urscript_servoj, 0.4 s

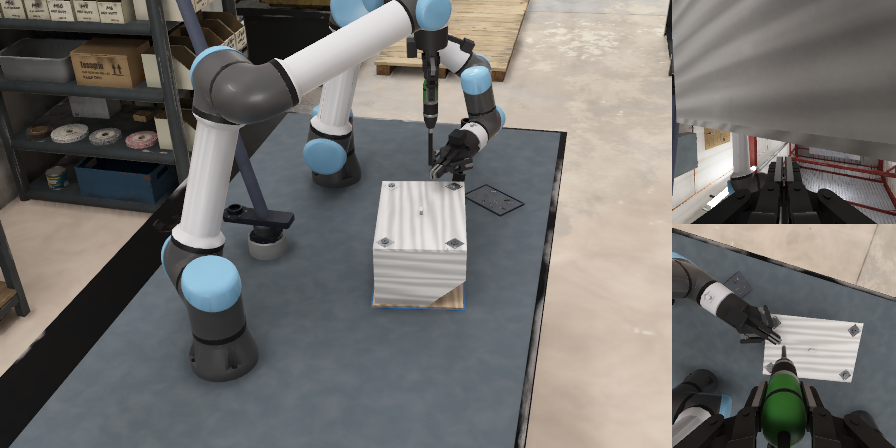R joints 44 18 55 74 90 28, 409 98 436, 0 0 -100, 28 -96 0, 35. L joints -10 14 115 51 30 10, 421 133 206, -34 -93 -11, 94 -35 0, 2. Camera 736 -1582 1143, -28 80 -53, 95 29 -6
servoj([0.7617, 0.3203, 0.9669, 1.2850, 1.5709, 0.4821]) # right
rq_move(151) # right
servoj([-0.1668, 0.2436, 2.0061, 0.8888, 0.5250, 0.1815]) # left
rq_move(250) # left

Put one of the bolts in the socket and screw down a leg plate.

servoj([0.7712, 0.3390, 0.9673, 1.3038, 1.5710, 0.4916]) # right
rq_move(180) # right
rq_move(255) # left
